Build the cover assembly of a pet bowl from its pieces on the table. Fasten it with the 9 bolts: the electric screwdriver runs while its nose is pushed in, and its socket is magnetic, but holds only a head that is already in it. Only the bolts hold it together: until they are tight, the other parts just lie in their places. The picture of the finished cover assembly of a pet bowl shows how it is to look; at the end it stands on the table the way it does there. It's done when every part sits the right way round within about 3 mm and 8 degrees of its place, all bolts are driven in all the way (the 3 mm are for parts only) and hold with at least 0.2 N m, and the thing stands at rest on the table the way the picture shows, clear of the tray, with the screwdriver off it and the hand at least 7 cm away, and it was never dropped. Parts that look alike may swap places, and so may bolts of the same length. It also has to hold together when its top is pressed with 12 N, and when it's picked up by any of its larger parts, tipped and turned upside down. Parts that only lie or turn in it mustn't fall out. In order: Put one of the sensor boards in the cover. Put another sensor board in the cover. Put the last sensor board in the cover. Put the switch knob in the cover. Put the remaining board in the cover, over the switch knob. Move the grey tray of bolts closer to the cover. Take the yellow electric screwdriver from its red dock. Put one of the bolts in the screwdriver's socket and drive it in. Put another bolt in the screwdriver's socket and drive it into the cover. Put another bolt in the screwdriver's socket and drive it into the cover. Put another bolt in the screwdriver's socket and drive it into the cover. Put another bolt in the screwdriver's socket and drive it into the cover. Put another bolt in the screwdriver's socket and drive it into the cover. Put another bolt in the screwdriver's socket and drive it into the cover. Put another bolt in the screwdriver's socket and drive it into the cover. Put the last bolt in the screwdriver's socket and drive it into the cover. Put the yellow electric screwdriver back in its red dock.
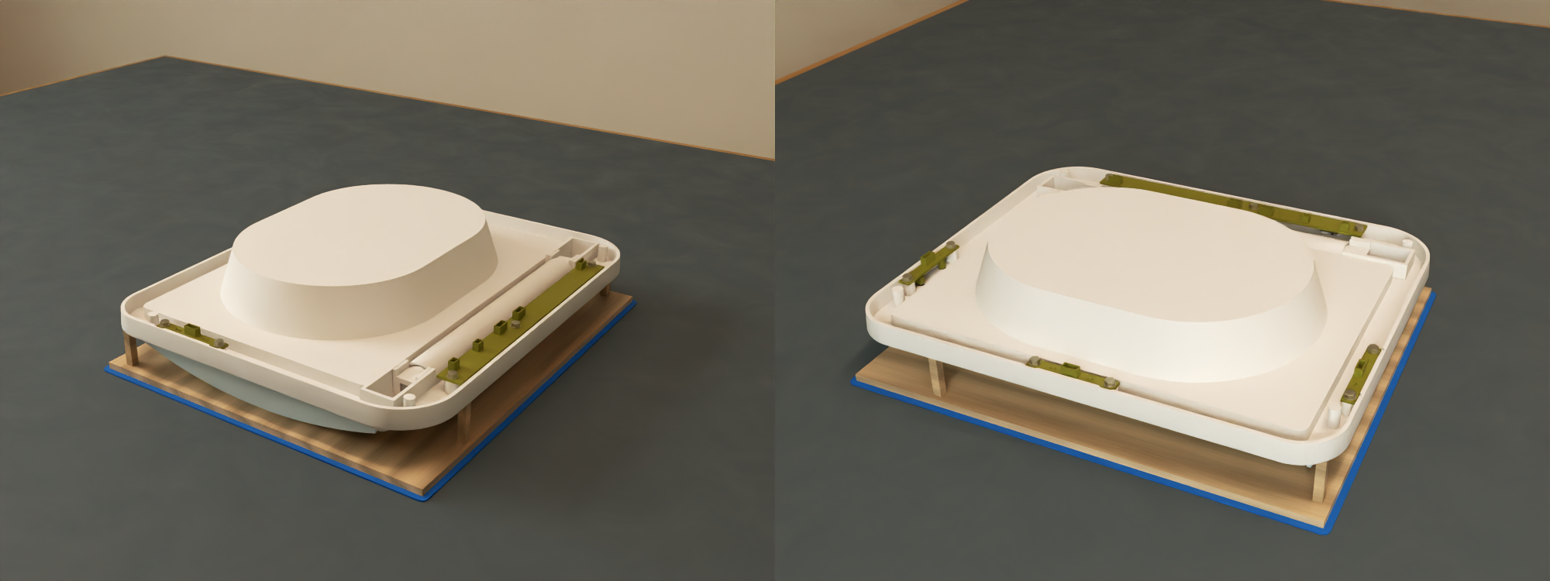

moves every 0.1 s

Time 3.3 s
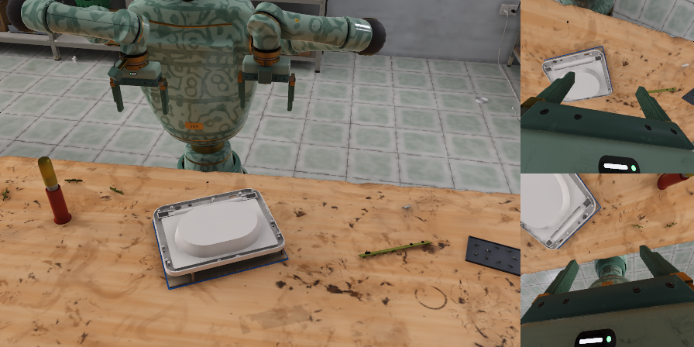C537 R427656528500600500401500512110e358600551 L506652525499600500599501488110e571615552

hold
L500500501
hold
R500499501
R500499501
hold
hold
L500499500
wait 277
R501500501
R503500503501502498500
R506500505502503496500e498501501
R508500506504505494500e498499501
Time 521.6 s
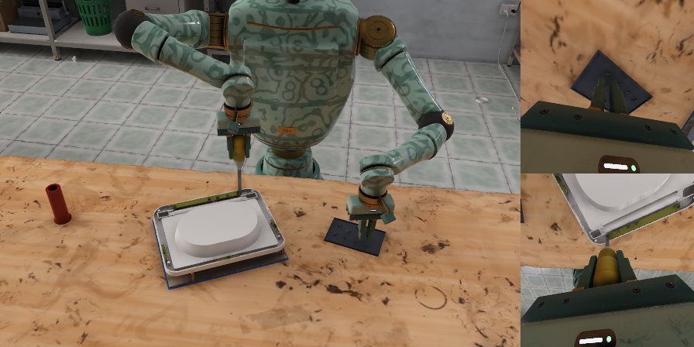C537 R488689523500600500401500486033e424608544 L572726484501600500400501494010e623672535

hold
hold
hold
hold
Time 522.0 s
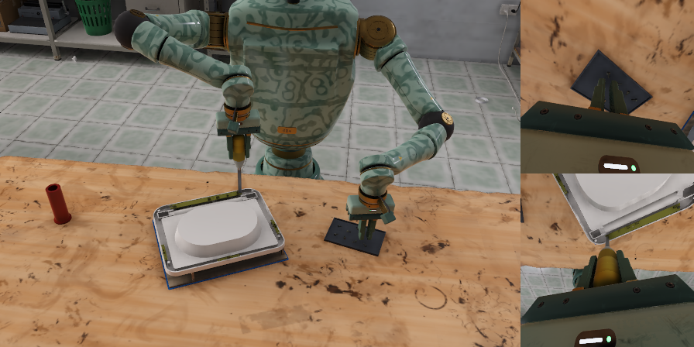C537 R488689523500600500401500486033e424608544 L572726484501600500400501494010e623672535

R499501501
R499499501
R500498501
R500499501
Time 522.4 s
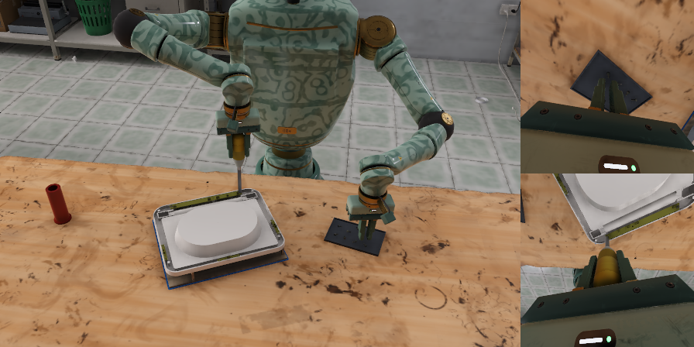C537 R488688523500600500401500486033e424607544 L572726484501600500400501494010e623672535

R500500501
hold
hold
hold
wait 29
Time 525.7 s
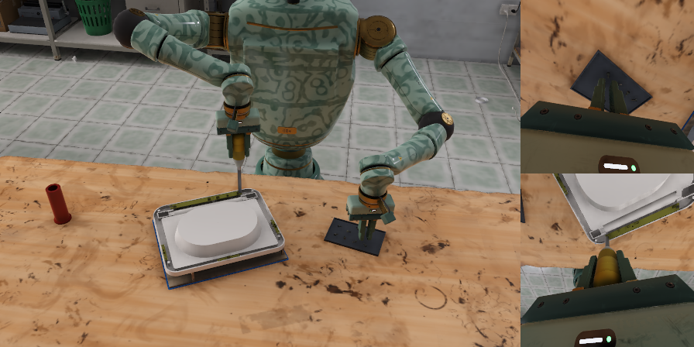C537 R488688523500600500401500486033e424607544 L572726484501600500400501494010e623672535

hold
hold
hold
hold
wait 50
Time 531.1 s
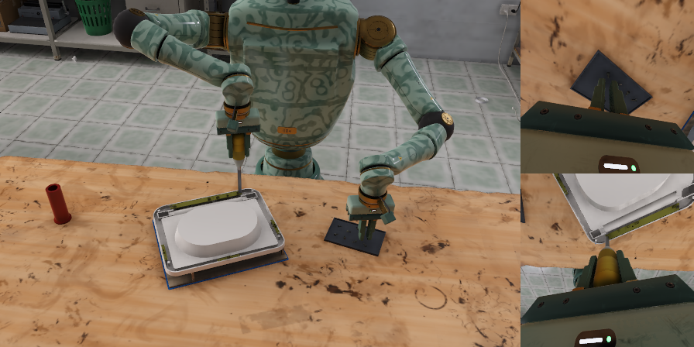C537 R488688523500600500401500486033e424607544 L572726484501600500400501494010e623672535

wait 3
L500500500500499500500
L501502500500497500500
L501505501500495500500
L501507501500494500500
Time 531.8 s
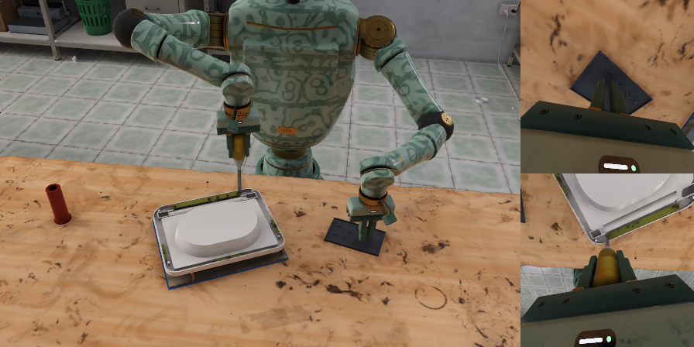C537 R488688523500600500401500486033e424607544 L573728484501600500401501490010e623673536

L500507501500495500500
L500506501500497500500
L500505500
L500503500
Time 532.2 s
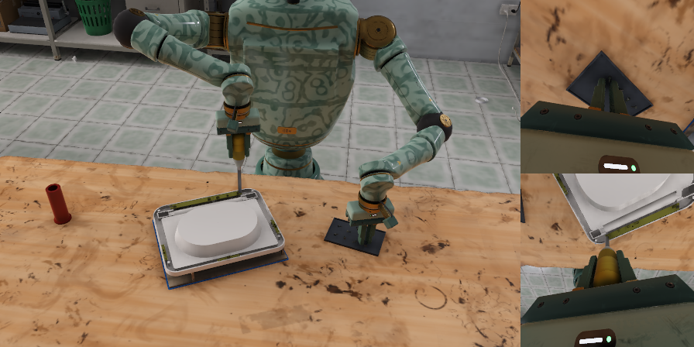C537 R488688523500600500401500486033e424607544 L573730484501600501401501485010e622674536

L500501501
L500501501
hold
hold
